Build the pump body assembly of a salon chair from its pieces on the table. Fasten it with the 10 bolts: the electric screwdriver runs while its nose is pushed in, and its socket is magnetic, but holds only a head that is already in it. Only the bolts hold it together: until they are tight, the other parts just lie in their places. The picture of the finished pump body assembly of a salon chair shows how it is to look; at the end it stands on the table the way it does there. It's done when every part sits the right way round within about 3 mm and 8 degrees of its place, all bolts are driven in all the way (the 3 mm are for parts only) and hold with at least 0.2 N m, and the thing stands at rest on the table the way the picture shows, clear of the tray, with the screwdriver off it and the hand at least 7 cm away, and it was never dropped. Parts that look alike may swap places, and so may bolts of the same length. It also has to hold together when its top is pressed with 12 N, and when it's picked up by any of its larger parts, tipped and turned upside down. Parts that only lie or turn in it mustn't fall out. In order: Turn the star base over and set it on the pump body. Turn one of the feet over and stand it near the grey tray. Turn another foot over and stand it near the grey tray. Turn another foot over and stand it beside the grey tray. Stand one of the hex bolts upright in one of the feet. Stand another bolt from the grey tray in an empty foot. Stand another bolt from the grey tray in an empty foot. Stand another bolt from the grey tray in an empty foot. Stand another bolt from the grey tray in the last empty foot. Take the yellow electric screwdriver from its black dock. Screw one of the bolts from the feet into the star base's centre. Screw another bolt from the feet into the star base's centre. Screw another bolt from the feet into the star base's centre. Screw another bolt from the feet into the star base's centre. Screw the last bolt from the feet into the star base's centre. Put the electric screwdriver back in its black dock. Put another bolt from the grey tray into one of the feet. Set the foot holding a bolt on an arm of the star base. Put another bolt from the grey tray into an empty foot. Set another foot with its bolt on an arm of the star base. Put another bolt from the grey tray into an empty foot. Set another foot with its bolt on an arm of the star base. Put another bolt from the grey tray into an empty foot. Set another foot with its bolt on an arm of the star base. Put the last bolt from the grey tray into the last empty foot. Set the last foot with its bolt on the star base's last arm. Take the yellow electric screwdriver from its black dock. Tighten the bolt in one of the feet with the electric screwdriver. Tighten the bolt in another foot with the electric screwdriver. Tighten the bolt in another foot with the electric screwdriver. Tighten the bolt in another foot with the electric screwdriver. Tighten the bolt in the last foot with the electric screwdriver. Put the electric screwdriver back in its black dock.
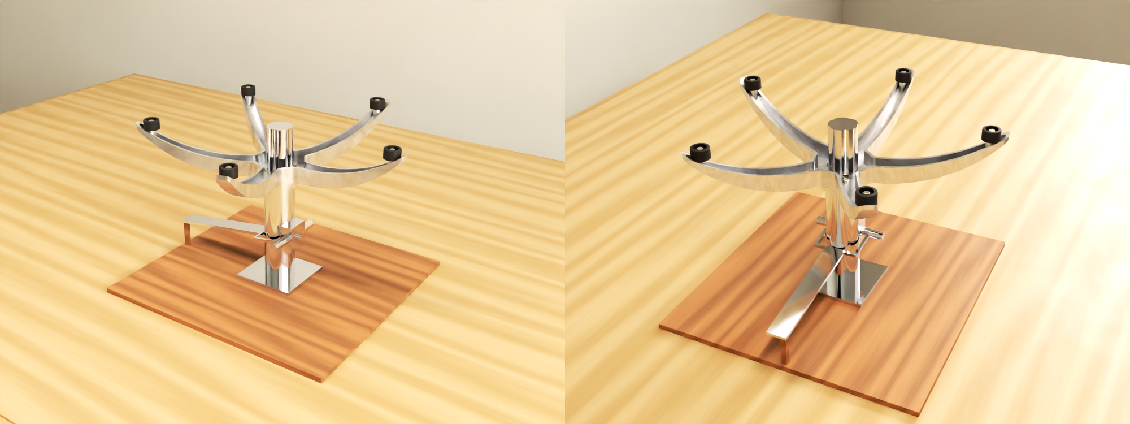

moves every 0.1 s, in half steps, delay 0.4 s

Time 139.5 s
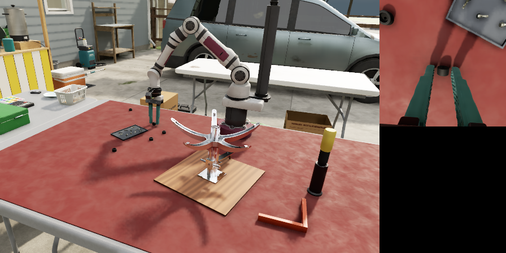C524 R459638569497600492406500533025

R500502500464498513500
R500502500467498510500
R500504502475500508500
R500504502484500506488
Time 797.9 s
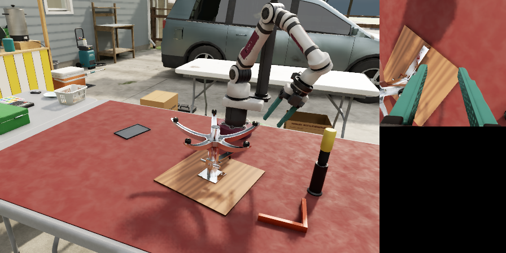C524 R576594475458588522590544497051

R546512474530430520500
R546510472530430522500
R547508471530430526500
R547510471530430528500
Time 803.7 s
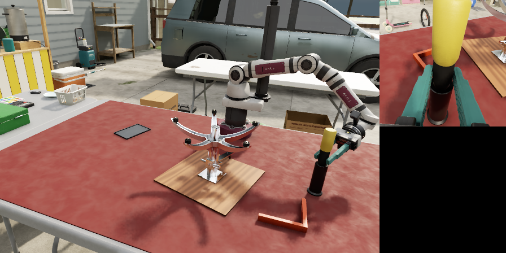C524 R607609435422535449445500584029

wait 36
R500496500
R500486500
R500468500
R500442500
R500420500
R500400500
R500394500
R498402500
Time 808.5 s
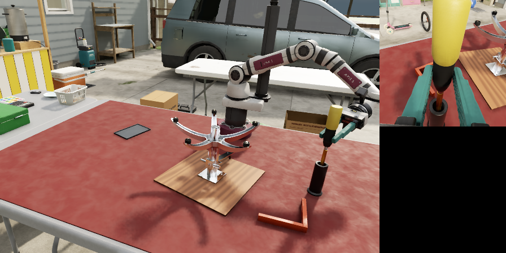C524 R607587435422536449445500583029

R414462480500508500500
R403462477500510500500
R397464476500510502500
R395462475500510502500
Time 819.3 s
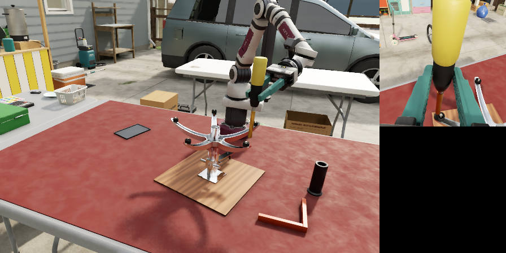C524 R544555422429535439435500576029

hold
hold
hold
hold
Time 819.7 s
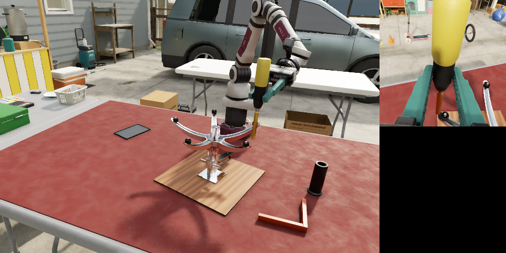C524 R546555421437535431426500567029

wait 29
R493500504
R487504509
R483506512
R483508512
R487510509500500500500
R495510505
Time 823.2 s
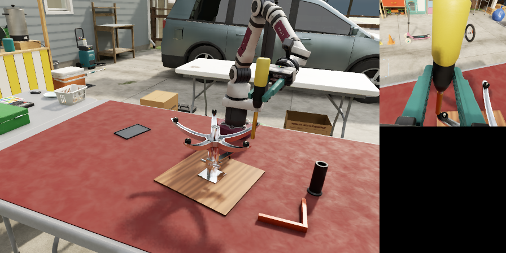C524 R545555421437535431426500567029

R498510500
R499508498
R499506498
R498506500
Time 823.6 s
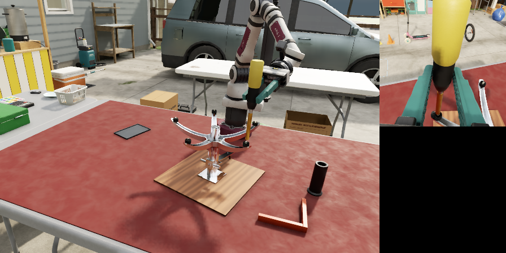C524 R542557423437535431426500567029

R500504502
R501504504
R503504505
hold
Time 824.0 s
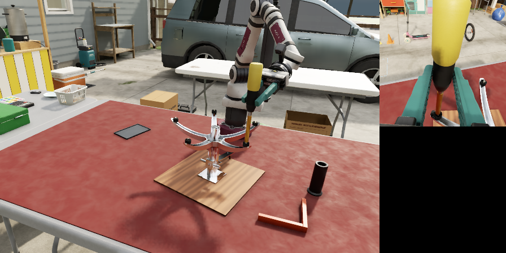C524 R542559423437535431426500567029

hold
hold
hold
hold
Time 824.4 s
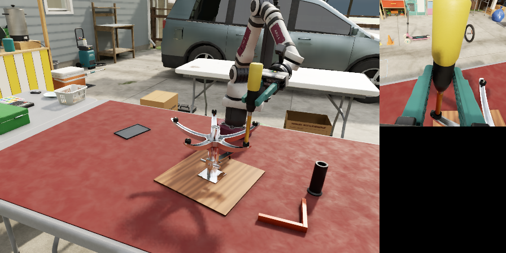C524 R542559423437534430426500567029

hold
R500504500
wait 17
R500500500
R500498500
R500494500
R500488502
R500486500500504500500
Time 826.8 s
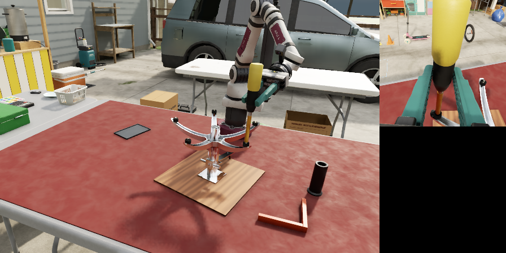C524 R542559423437534430426500567029

R500486500498508500500
R500484500498518500500
R500484500500526502500
R503490497500532502500
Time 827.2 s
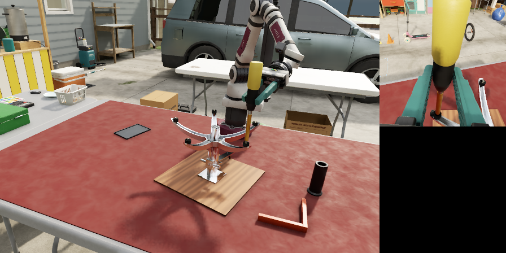C524 R542558423437535431426500567029

R504494491500534500500
R507498487500534500500
R507502487500532502500
R507502489498524501500
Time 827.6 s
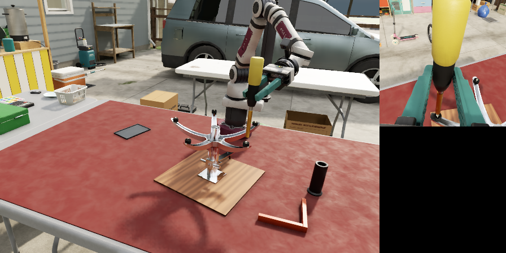C524 R542555423427535441437500577029

R506500491498514501500
hold
R503500497500502500500
hold
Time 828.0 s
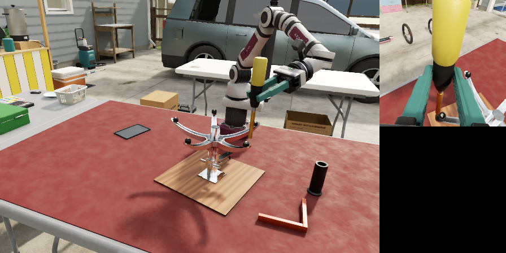C524 R543555421415535460457500590029

R500500500500500500500
hold
hold
R500498500
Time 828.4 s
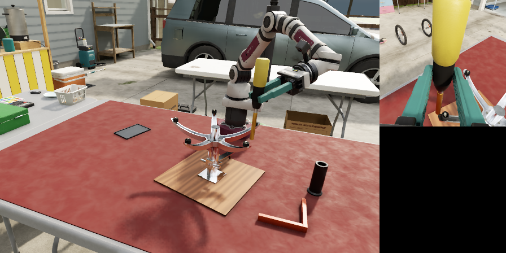C524 R544555420414535464461500592029

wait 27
R499500504
R494502509
R490504514
R489506518
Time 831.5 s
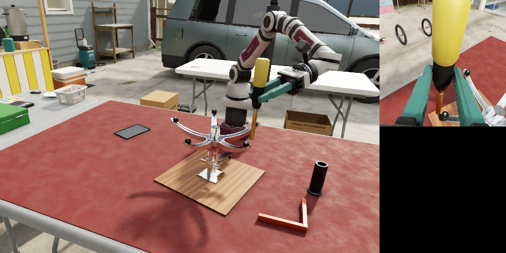C524 R544555420414535463461500592029

R492508516
R496510509
R498508501
R498508500
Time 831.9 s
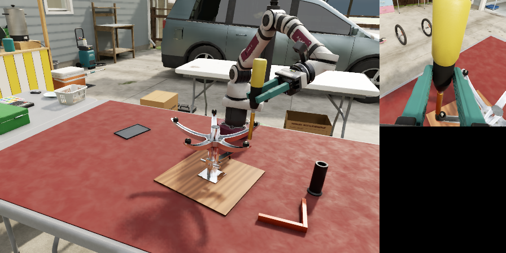C524 R543556422414535463461500592029

R498506500
R498506500
R498506500
R501504502
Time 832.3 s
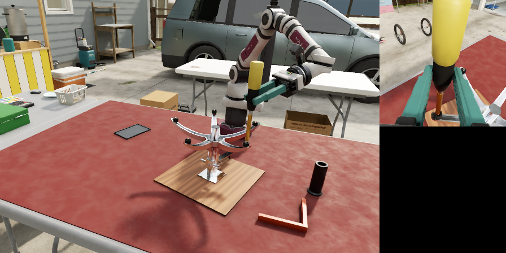C524 R541558424414535464461500592029

hold
R503500503
R501500502
hold
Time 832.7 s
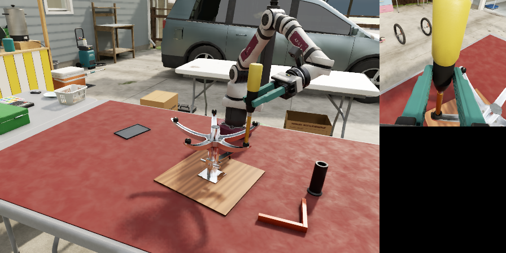C524 R541559424414535464461500592029

hold
hold
hold
hold
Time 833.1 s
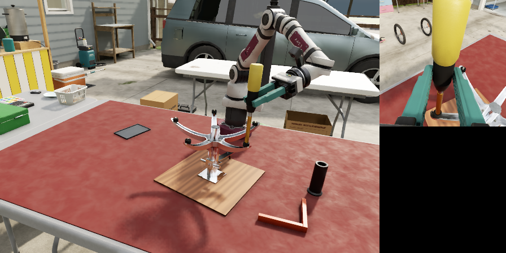C524 R542559424414535463461500592029

R499500498
hold
hold
hold
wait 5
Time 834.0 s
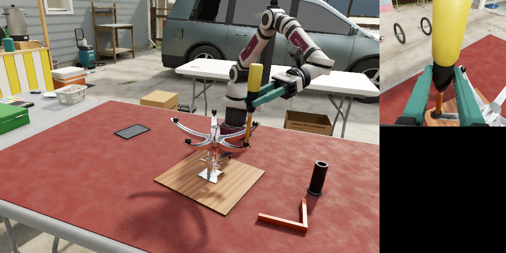C524 R541559424414536464461500592029

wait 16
R500504500
R500508500
R500510500
hold
hold
hold
R498506500
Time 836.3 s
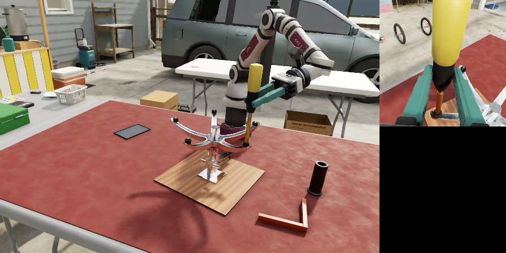C524 R541560424414535464461500592029

hold
hold
hold
hold
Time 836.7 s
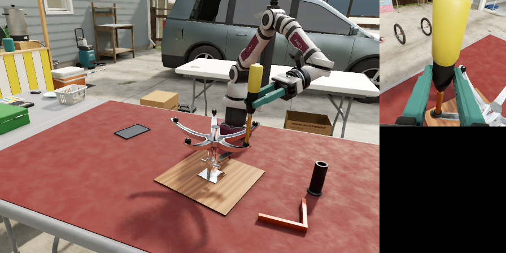C524 R542560424414535463461500592029

R498506500
hold
hold
hold
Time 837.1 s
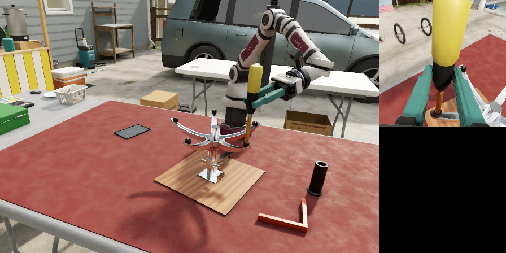C524 R542560424414535463461500592029

R500506500
hold
hold
hold
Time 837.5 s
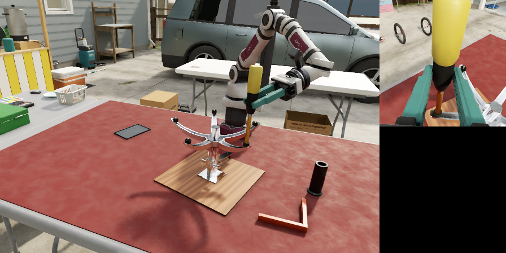C524 R541560424414535463461500592029

R498506500
hold
hold
hold
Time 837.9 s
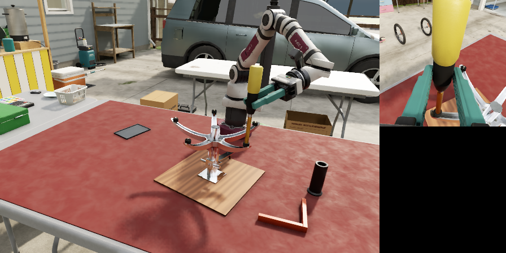C524 R542561424414535463461500592029

hold
R498506500
hold
hold
